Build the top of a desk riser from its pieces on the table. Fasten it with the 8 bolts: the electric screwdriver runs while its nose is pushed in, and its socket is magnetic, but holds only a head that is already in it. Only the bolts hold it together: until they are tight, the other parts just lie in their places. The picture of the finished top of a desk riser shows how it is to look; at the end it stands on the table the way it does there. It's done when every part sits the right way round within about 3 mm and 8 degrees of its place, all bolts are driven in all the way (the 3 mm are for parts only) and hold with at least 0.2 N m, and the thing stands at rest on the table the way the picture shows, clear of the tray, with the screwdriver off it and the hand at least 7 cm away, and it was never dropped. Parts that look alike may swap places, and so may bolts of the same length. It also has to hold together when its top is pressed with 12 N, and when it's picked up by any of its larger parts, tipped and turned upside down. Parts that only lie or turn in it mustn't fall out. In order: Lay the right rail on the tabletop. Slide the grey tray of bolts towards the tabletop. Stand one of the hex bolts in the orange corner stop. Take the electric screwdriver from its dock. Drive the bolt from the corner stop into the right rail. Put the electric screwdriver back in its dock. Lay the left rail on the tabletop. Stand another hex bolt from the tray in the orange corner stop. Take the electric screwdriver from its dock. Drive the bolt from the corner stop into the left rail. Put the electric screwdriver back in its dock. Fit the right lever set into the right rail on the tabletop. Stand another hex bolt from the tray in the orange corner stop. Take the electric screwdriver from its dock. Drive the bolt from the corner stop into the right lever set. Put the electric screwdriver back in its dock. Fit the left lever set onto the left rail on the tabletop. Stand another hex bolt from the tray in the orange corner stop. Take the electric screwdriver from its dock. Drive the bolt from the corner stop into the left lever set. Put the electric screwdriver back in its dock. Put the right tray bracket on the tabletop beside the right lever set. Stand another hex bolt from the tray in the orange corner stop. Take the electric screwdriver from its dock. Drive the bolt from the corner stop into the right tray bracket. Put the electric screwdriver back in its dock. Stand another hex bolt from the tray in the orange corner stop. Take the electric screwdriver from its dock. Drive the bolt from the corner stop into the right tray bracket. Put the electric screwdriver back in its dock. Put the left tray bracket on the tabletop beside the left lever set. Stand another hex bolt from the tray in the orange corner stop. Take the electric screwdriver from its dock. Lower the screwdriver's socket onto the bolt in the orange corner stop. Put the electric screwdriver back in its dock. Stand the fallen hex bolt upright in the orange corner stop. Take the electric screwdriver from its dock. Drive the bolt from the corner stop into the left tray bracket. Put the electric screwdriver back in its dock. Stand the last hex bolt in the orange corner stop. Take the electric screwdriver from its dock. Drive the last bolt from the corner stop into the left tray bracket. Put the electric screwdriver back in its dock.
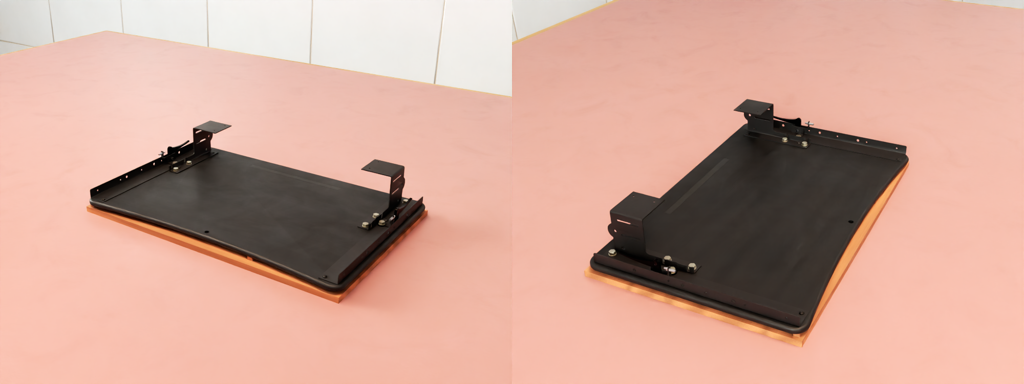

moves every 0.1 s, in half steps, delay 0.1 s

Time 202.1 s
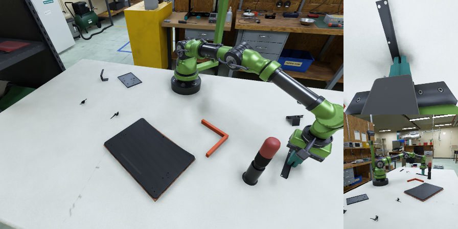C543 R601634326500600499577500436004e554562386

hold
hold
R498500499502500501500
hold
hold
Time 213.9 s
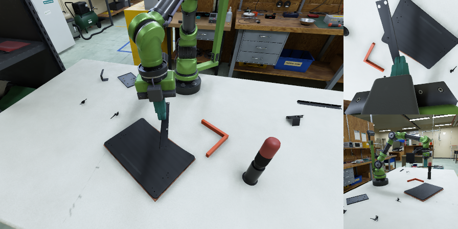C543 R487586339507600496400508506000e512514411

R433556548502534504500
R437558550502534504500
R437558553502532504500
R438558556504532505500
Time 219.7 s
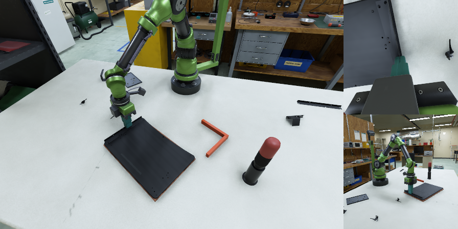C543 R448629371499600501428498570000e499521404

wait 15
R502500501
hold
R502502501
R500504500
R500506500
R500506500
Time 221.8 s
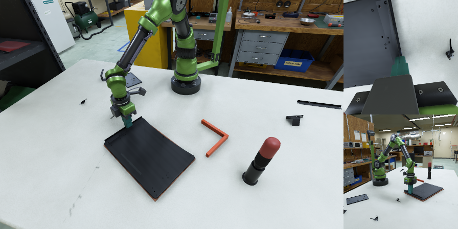C543 R449630372499600501428498570000e499521404

hold
hold
hold
hold
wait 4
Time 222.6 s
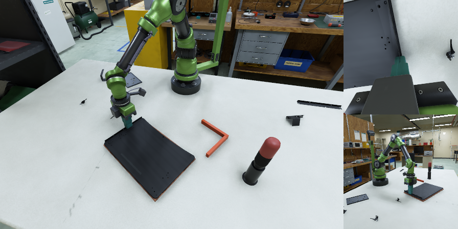C543 R449630372499600501428498570000e499522404

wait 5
R500500500
R500500500500500500509
hold
hold
hold
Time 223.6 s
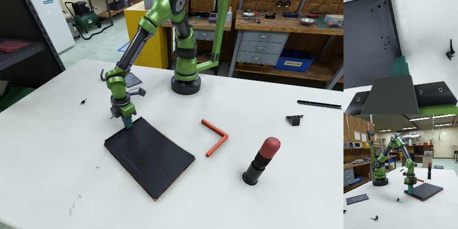C543 R449630372499600501428498570000e499522404

hold
hold
R500498500
R500490500
R500482500
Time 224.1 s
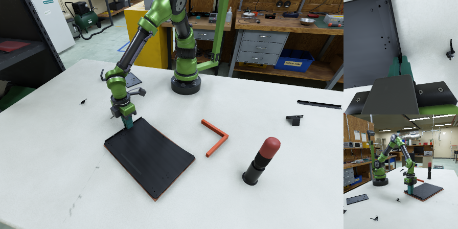C543 R449630372499600501428498570008e499522404

R500480500
R500484500
hold
hold
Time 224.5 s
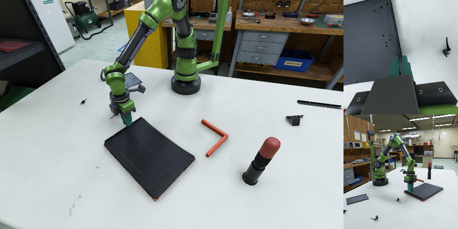C543 R449626372499600501428499570008e500520406

hold
hold
Re491498506
hold
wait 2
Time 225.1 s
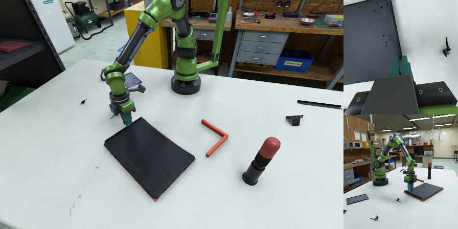C543 R449626372499600501428499570008e499520407

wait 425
R498496503
R494484513501500498500
R490478531504502498505
R481488559506504494500
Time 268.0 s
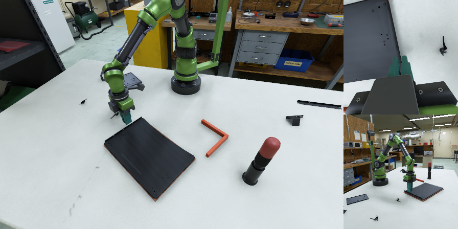C543 R448624374499600502428499570008e499519408

R474500580506504490500
R475504590506504490500
R476502593505506491500e482496515
R478504594505506491500e489502503
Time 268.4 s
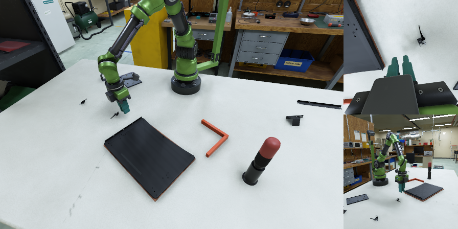C543 R443624392506600506431500572013e495517413

R482506595502506492504e489506498
R482506595501506494500e487506499
R485506594500508496500e486508496
R488506596499508497500e488508493
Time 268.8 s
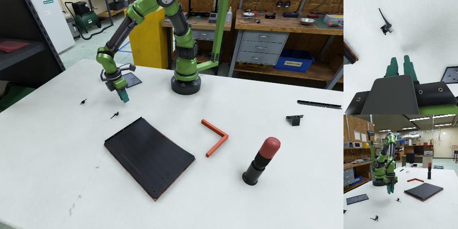C543 R438625412512599507434503576017e492517413

R491502595497506501505e487510494
R493500596495506504500e487508494
R496498596496506507500e484510495
R497500594497506510500e484510495
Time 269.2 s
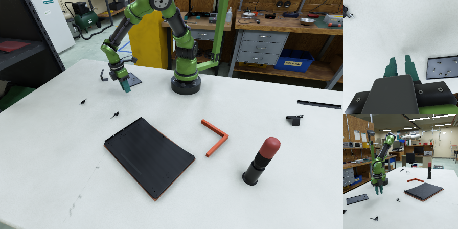C543 R437625434511599503439504579022e489519412

R499504586497504512500e480514495
R500510573499502513500e476516493
R500516554501502510504e476520490
R500522531501502505500e475528483
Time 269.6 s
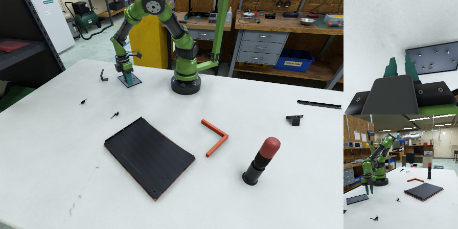C543 R436626451502600500441501581022e484522411

R501524510e479528480
R501514503500500500497
hold
hold
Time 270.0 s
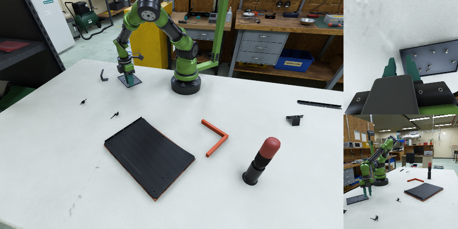C543 R436630454500600500441500581026e480527409

hold
hold
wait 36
R500504500500500500491
R499510502
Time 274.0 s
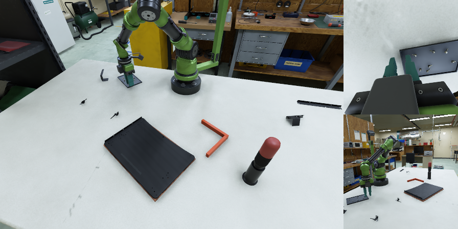C543 R436630454501600501441500581023e480527409

R499516502499500502500
R497516501
R499512502
R500508500
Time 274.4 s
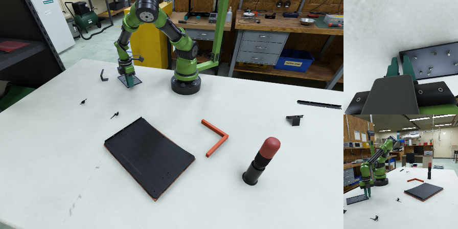C543 R436633454500600500441500581014e478528409

R500506500
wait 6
R500502500
R500502500500500500496
hold
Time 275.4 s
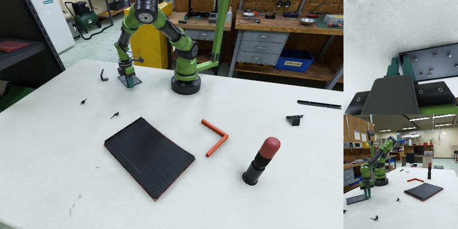C543 R436634454500600500441500581014e477528409

R500500500
R501500498500500500497
hold
R500500500500500500497
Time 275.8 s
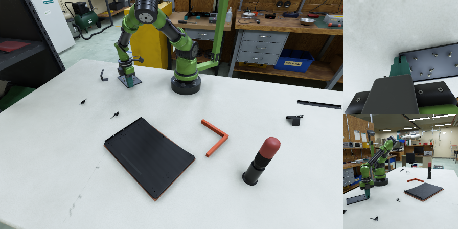C543 R436634454500600501441499581003e477528409

hold
R501500498
R500500496500500500505
R501500494
R502498492
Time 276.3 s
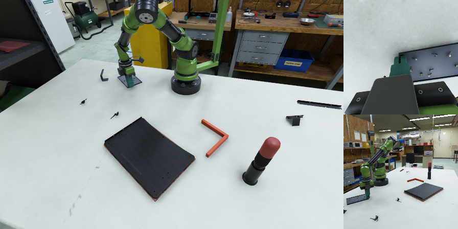C543 R436634454500600501441499581003e478528409

R504498482
R508498472
R509498466
R508500463
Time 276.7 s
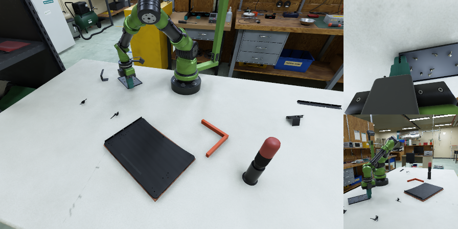C543 R437634451499600502441498581003e480528407

R508500463
R509500461
R511500462
R511500462
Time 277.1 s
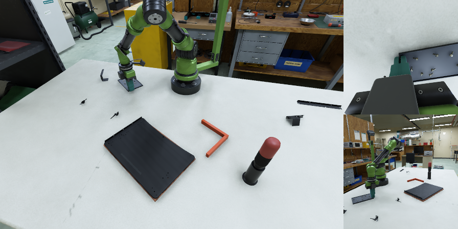C543 R439634444500600502441498581003e485528404

R511500460
R509500461
R509500466
R509500466
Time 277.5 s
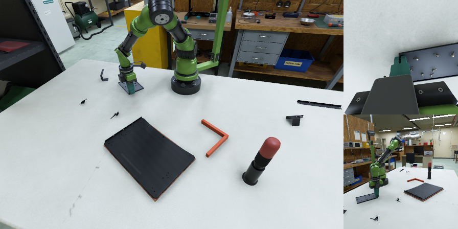C543 R441634437500600501441499581003e490528401

R509500466
R509500466
R509500466
R509500466
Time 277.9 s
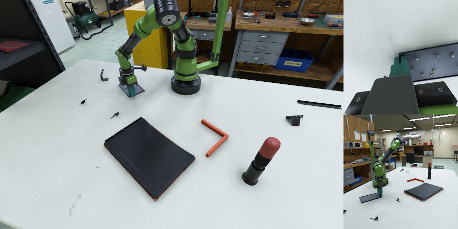C543 R443634431500600501441499581003e494528399

R509500466
R509500466
R509500466
R508500463
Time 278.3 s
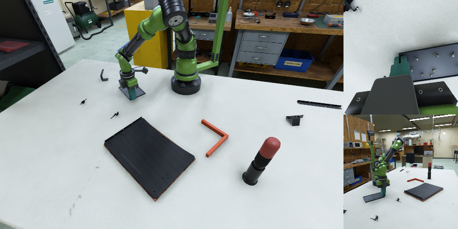C543 R445634424500600501441499581003e499528397

R508500463
R509500466
R509500466
R510500464
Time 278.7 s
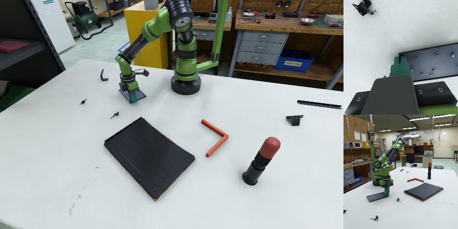C543 R446634418500600501441499581003e503529395

R509500466
R509500466
R510500464
R508500463
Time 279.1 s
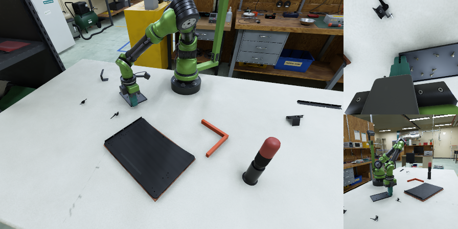C543 R448634411500600501441499581003e508529394

R507500465
R509500466
R510500464
R510500464
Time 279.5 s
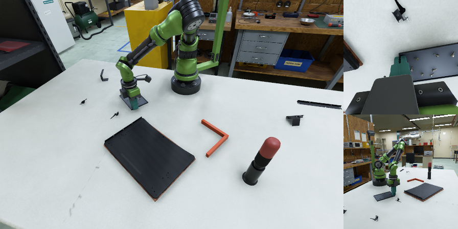C543 R450634405500600501441499581003e511530392

R510500464
R509500466
R508500467
R507500469
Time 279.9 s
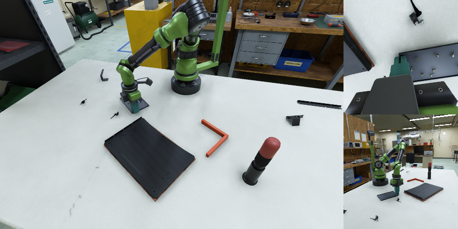C543 R452634398500600502442499581003e515532391

R507500474
R504500482498498499514
R503500488498498499510
hold
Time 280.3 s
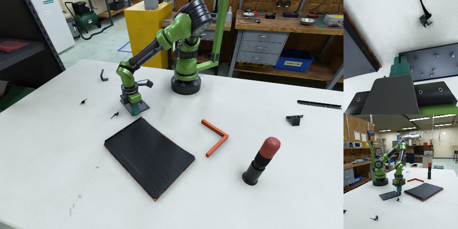C543 R453634395500600502441499581003e517532390

hold
hold
hold
R499498502499500502506
R499492502
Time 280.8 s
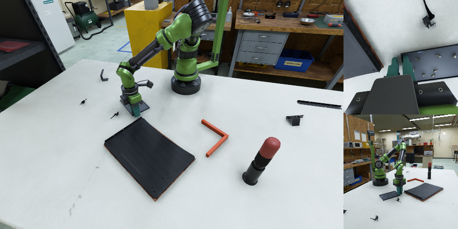C543 R453634394500600501441500581013e517532391

R500486500500500500510
R501484498
R501486498
R500492500
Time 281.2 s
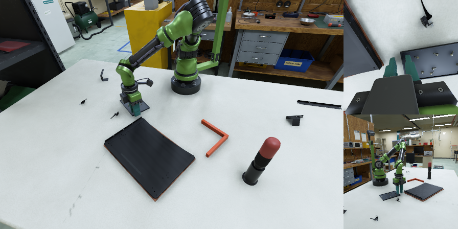C543 R453632394500600500441499581023e518531392

hold
hold
hold
Re391392633
hold
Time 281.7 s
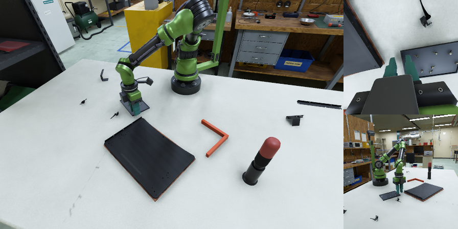C543 R453630394500600501441499581023e518530392

hold
hold
hold
hold
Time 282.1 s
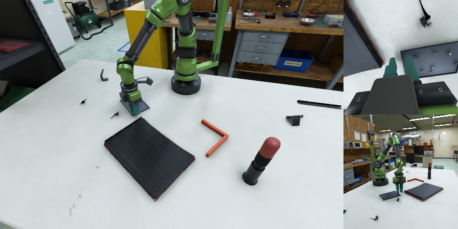C543 R453630394500600500441499581023e505517409

hold
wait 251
R499498502500502500500
R497486510501506498500
R492478521502512497500
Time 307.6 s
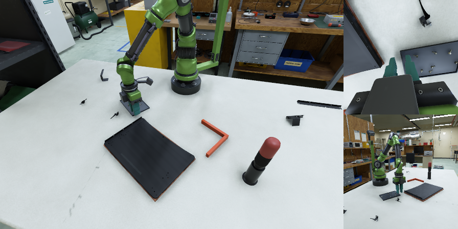C543 R453630394500600501442499581023e505517409

R481484542502526497500
R471496567503540495500
R467500578502546497500
R466498575500546500500
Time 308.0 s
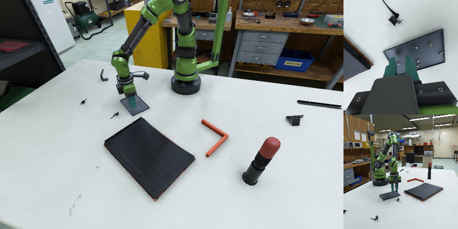C543 R448627405503600502462500593023e503516411

R468498565500540504500
R471502548499532506500
R482512526500518504500
R494520510
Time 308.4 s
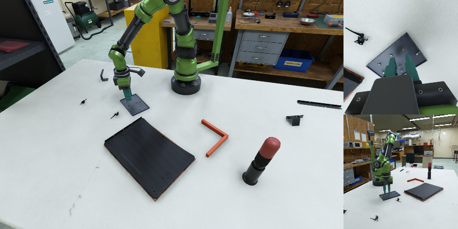C543 R441627418501600500489500599023e497516413

R501516503
hold
R500500500
hold
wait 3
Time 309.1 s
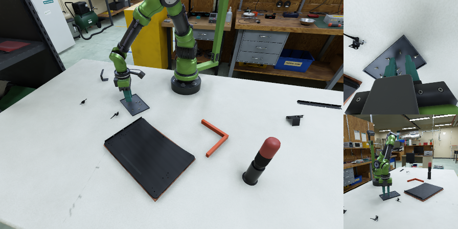C543 R441630419501600501489499599023e495517412

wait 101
R500500500500500500490
R496506502499494502500
R493514503499488502500
R496518502500490500500
R499516502
R500512500500498500500
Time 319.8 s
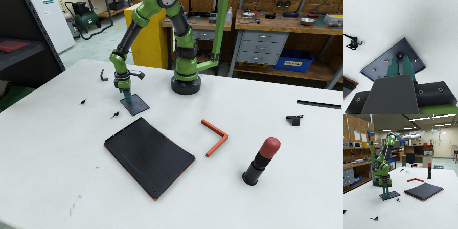C543 R440633419500600500483500599013e493518412

R500508500
hold
hold
hold
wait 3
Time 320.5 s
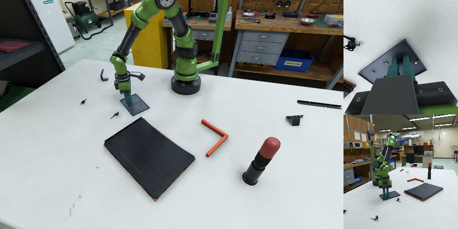C543 R440634419500600500483500598013e492519411

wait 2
R500500500500500500497
R500500500500500500496
R500500500500500500508
hold
R500500500500500500497
hold
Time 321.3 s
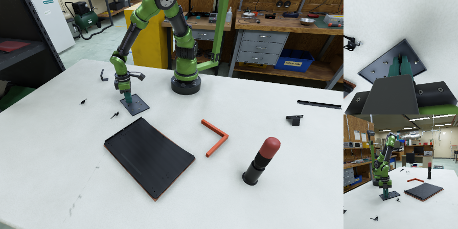C543 R440634419500600500483500598008e492519411

R500500500500500500497
hold
R500500500500500500497
hold
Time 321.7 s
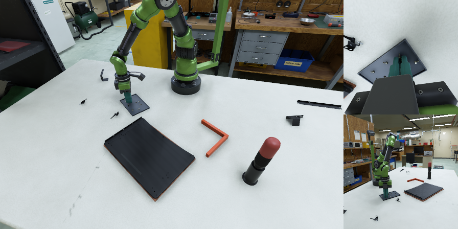C543 R440634419500600500483500598006e492519411

R500494500
R500484500500500500508
R500482500
R500490500
